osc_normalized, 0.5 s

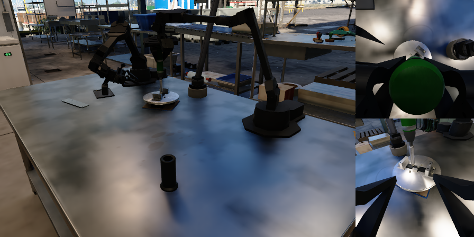R 320 -75 119, -77 44 -46, 50 87 -2, 64. L 219 -26 216, -12 -34 -93, -94 34 0, 30. Camera 915 945 438, -58 -71 -40, -77 64 -3

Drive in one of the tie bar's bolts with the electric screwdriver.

[0.000, 0.000, 0.000, 0.000, 0.000, 0.000, -0.93, 0.002, -0.007, -0.044, 0.016, 0.009, 0.000, 0.40]
